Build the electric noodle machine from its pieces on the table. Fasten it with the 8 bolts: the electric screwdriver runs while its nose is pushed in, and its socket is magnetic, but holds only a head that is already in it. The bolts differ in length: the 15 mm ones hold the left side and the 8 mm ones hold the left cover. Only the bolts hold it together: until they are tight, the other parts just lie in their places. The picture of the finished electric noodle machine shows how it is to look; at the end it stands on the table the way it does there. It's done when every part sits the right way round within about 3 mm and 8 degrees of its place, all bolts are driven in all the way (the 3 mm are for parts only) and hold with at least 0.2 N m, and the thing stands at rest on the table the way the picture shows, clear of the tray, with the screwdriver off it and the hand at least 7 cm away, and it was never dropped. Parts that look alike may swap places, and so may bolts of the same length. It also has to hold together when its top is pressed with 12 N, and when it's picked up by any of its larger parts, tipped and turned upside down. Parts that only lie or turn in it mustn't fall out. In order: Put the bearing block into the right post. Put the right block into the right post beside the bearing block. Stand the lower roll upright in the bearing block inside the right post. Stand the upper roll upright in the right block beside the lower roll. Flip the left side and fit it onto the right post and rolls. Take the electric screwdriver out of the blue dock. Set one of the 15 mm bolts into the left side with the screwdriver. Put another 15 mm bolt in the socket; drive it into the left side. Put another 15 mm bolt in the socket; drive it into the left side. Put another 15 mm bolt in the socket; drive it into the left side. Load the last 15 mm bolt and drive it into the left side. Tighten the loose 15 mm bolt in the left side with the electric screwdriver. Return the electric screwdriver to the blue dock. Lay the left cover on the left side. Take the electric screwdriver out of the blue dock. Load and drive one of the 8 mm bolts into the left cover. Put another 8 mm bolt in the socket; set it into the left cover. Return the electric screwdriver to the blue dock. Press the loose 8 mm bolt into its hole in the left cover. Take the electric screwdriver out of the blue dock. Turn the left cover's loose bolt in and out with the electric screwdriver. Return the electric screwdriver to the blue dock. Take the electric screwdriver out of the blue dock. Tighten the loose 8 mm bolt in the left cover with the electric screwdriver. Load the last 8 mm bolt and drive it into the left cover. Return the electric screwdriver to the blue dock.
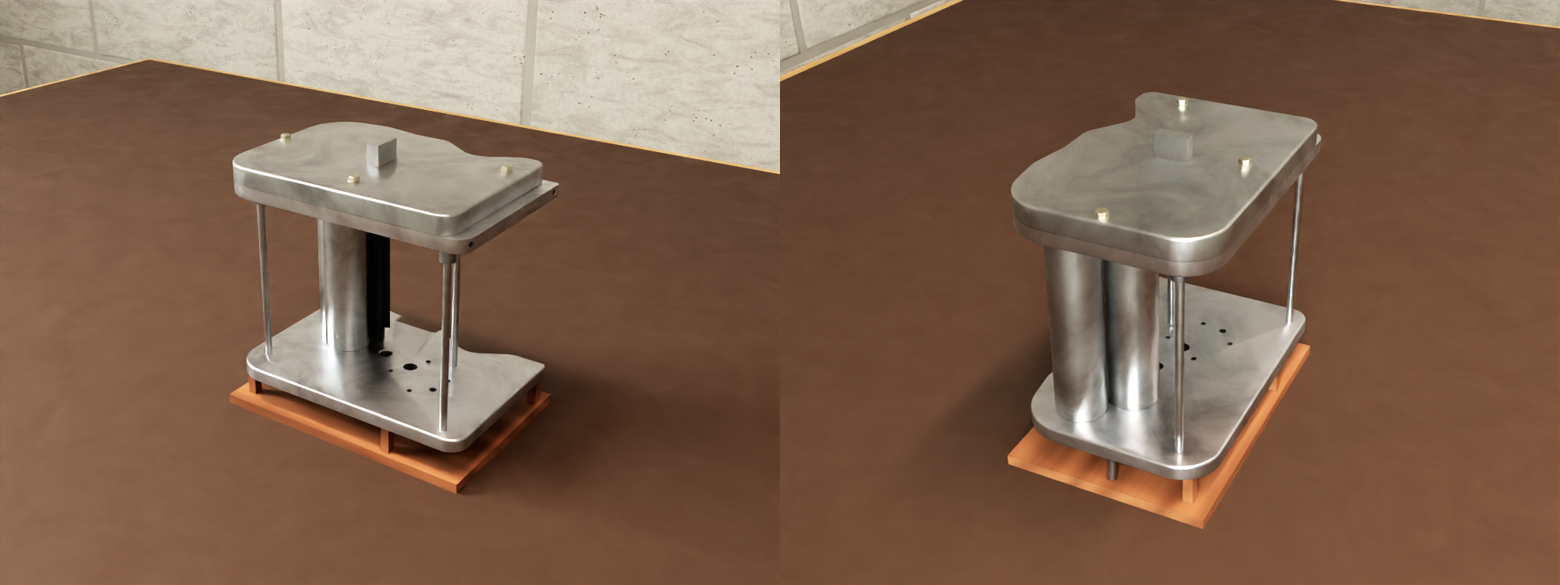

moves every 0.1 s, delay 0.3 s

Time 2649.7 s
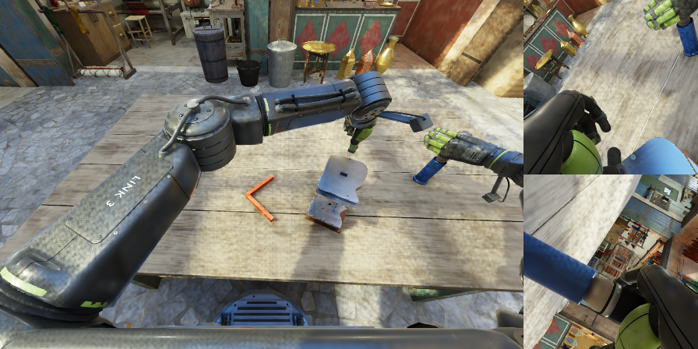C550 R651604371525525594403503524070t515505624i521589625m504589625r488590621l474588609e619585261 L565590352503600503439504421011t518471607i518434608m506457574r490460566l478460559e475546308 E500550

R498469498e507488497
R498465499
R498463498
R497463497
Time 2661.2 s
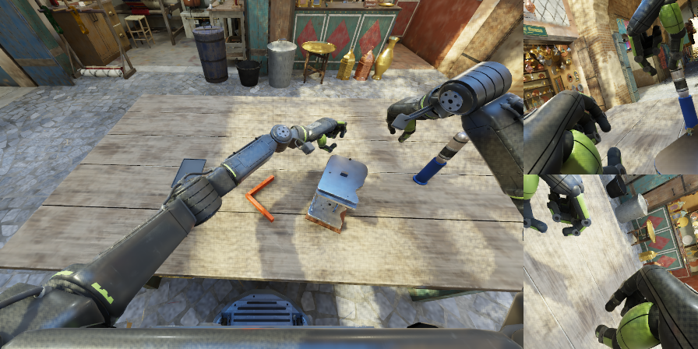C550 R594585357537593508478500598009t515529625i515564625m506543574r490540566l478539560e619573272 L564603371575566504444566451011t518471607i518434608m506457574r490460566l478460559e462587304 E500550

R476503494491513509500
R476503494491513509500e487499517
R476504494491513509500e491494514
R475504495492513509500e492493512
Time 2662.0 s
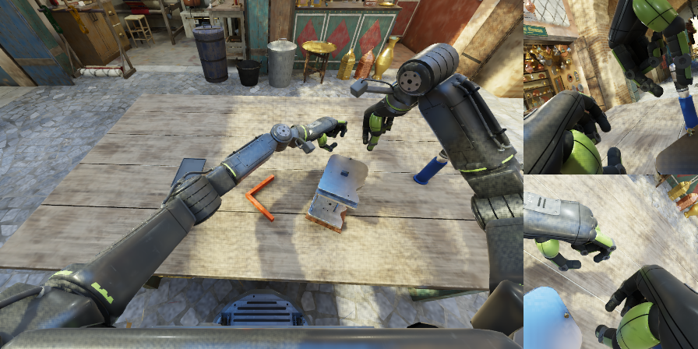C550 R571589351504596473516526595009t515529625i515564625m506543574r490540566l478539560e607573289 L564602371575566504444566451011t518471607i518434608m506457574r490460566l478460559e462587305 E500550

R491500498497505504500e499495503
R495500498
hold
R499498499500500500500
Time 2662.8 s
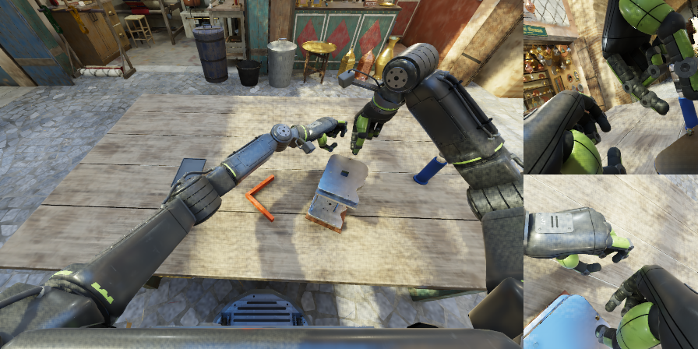C550 R565590350491593465526536590009t515529625i515564625m506543574r490540566l478539560e606570291 L564602371575566504444566451011t518471607i518434608m506457574r490460566l478460559e462587305 E500550

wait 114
R499500499
R499502498e503498498
R499504498500499500500
R499506498500498501500e505497496
R499508498500498501500
R500508498501498500500
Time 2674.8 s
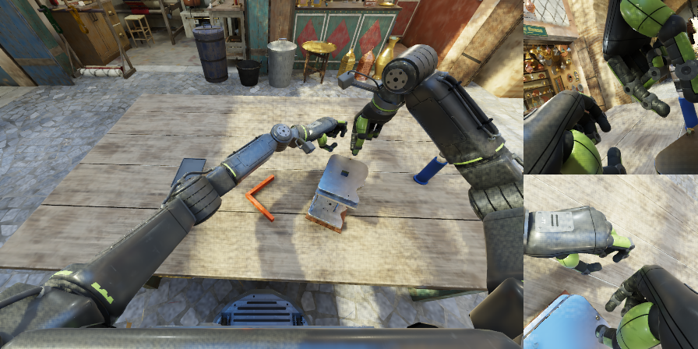C550 R568590350492593465524536590009t515529625i515564625m506543574r490540566l478539560e610568291 L567601372575566505444566450011t518471607i518434608m506457574r490460566l478460559e466585304 E500550

R499508498
R499505499500499500500
R499504499
R499503499
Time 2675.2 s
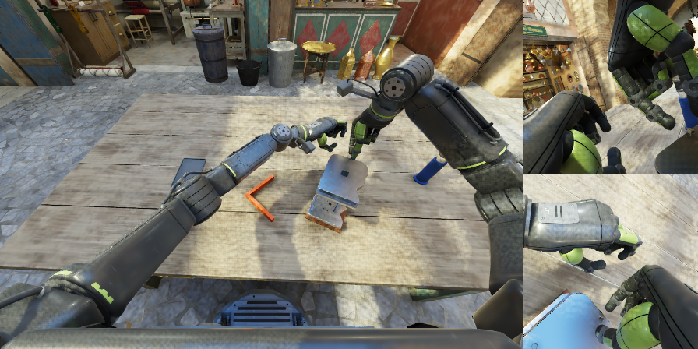C550 R565595349492593465522536591009t515529625i515564625m506543574r490540566l478539560e608570288 L564603371575566504444566451011t518471607i518434608m506457574r490460566l478460559e462587305 E500550

R500503499
R500502499
R500501499
hold
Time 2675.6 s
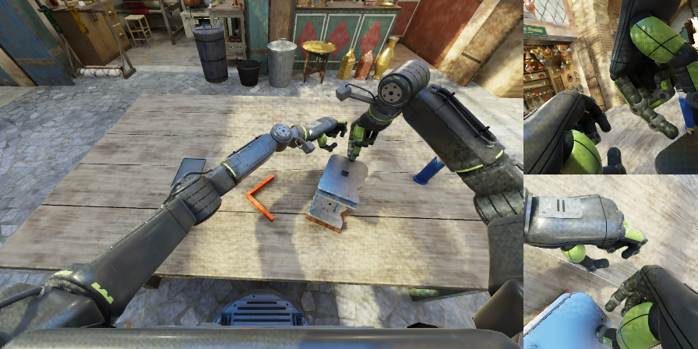C550 R565597349492593465522536591009t515529625i515564625m506543574r490540566l478539560e608571288 L564603371575566504444566451011t518471607i518434608m506457574r490460566l478460559e462587305 E500550

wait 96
R498499499
R498500500
hold
R499499499
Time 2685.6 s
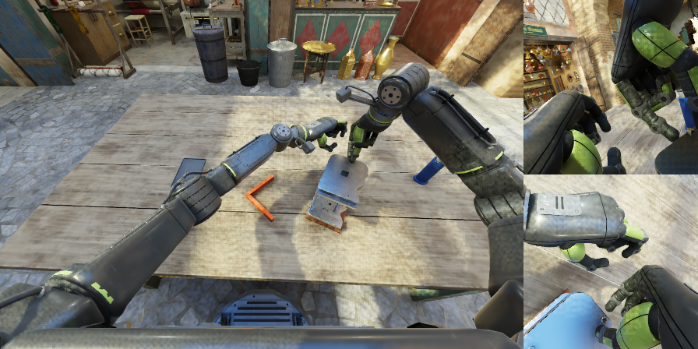C550 R565598349492593465522536591009t515529625i515564625m506543574r490540566l478539560e608571287 L564603371575566504444566451011t518471607i518434608m506457574r490460566l478460559e462587305 E500550

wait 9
R499499499
R499500499
hold
hold
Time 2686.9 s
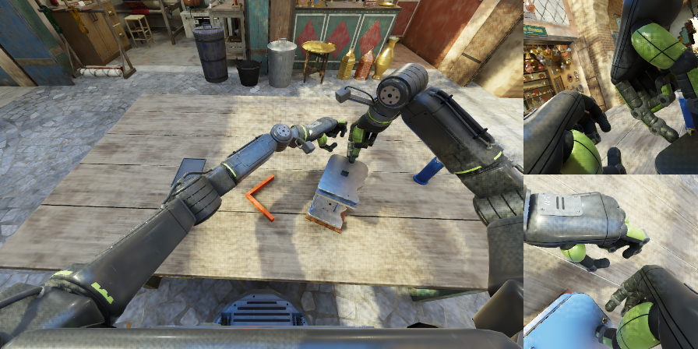C550 R565598349492593465522536591009t515529625i515564625m506543574r490540566l478539560e608571288 L564602371575566504444566451011t518471607i518434608m506457574r490460566l478460559e462587305 E500550

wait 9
R499499498
R499500498
hold
hold
R499499499
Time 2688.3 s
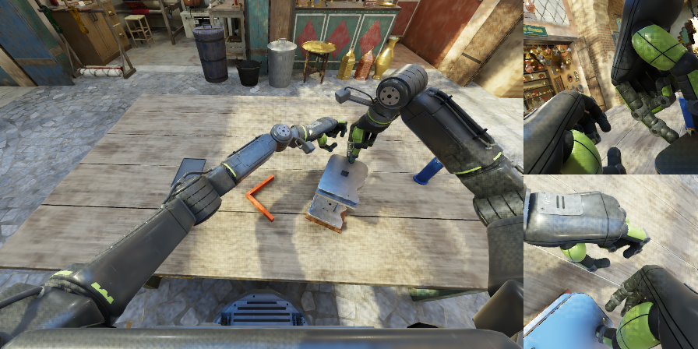C550 R565599349492593465522536591009t515529625i515564625m506543574r490540566l478539560e608571287 L564603371575566504444566451011t518471607i518434608m506457574r490460566l478460559e462587305 E500550

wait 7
Rt500504500i500496500
R499498499t501508498i501494498
R499497499t502518495i503484495m500500497r500501498l501500498
R499497499t503527490i504477491r500500497
Rt502522492i503481493m500500497l501500497
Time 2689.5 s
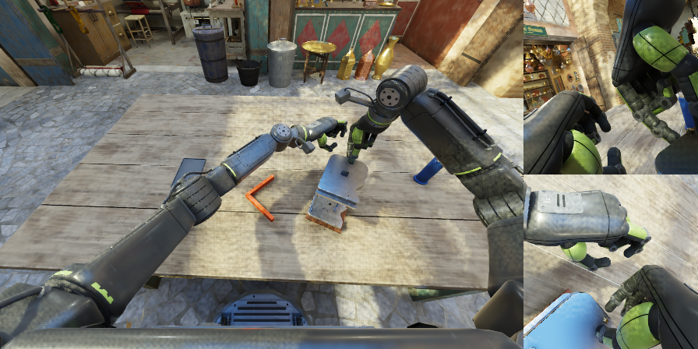C550 R565599349492593465522536591008t515530625i515562625m506543574r490540566l478539560e608572287 L564602371575566504444566451011t518471607i518434608m506457574r490460566l478460559e462587305 E500550

Rt501517494i502488495m500500497r500500497l501500497
Rt501503499i501496498m500500497r500500497
Rt501499500i500499499m500500497r500500497l500500498
Rt501496501i500502500m500500497r500500497l500500498
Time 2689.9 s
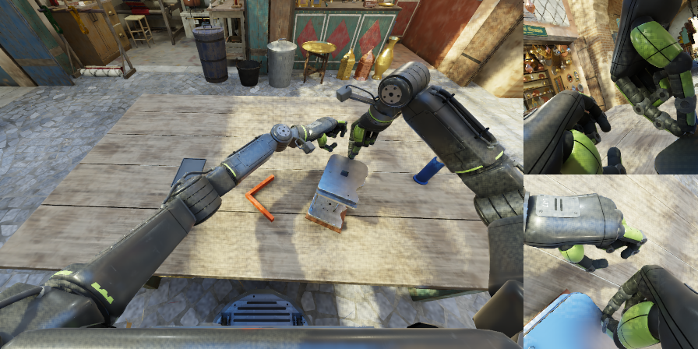C550 R565597350492593465522536591000t515543621i517554623m506543571r490540563l479539557e608571288 L564602371575566504444566451011t518471607i518434608m506457574r490460566l478460559e462587305 E500550

Rt500489504i499507503m500500503r500500503l500500502
R499499499500500500500t501489503i499508503
Rt501491503
Rt500497501i499501500m500500502r500500502l500500502
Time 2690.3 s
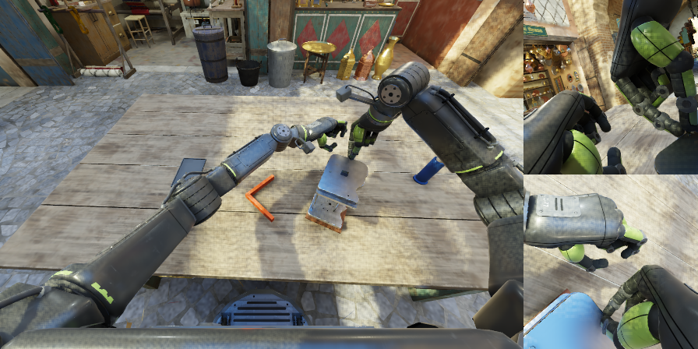C550 R565598350492593465522536591000t515540622i517555623m507543567r490540560l479539554e608571288 L564603371575566504444566451011t518471607i518434608m506457574r490460566l478460559e462587305 E500550

Rt500501500i500498500m500500502r500500502l500500502
Rt500503499m500500502
Rt500503499m500500502r500500502l500500502
Rl500500501
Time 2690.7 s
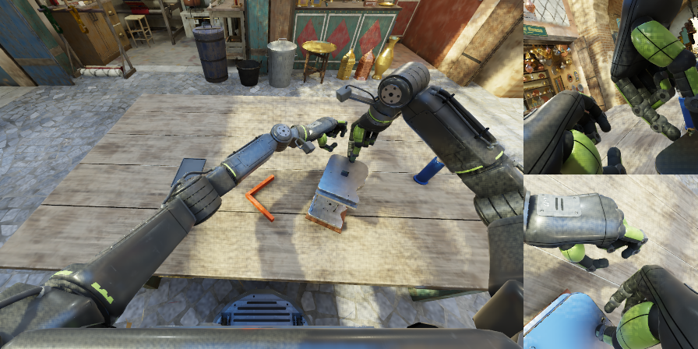C550 R568596350492593465521536591007t515530625i515562626m507543571r490540564l479539558e613570289 L567601372575566505444566450011t518471607i518434608m506457574r490460566l478460559e466585304 E500550

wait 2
Rt500502500i500498500
R499500499t500503499i500495499
R499501499t500508498i501491497m500500498r500501498l500500498
R500501499t500501500i500500499m500500501r500501500l501500500
Ri500502500
Rl500500501
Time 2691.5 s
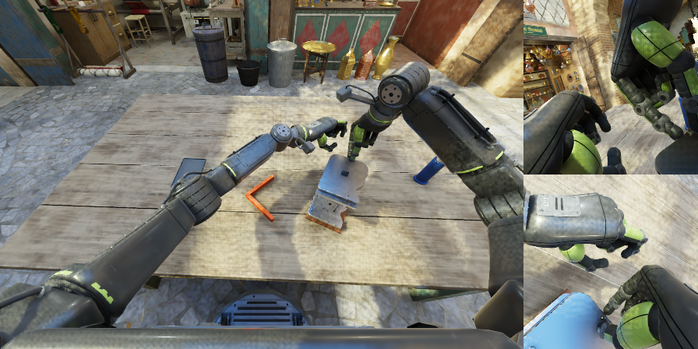C550 R565598349492593465522536591001t515535624i516558626m507543574r490540566l479539560e608571287 L564602371575566504444566451011t518471607i518434608m506457574r490460566l478460559e462587305 E500550

Rt500502500
R499500499
hold
hold
